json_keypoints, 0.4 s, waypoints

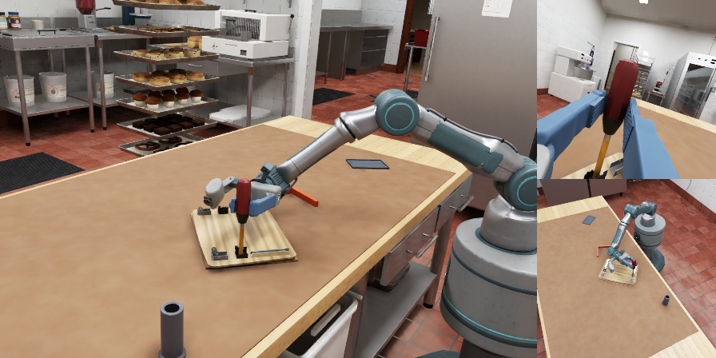R 531 615 147, -27 96 12, 96 27 0, 30. Base. Camera -102 1409 609, 53 -77 -36, -81 -59 7
{"arm": {"points": [563.4, 500.3, 132.5, 506.7, 608.1, 146.9, 555.2, 621.8, 146.9]}, "base": [0.0, 0.0, 0.000]}

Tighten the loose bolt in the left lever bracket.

{"arm": {"points": [555.7, 491.0, 133.1, 513.5, 602.8, 147.6, 533.0, 608.3, 147.5]}}
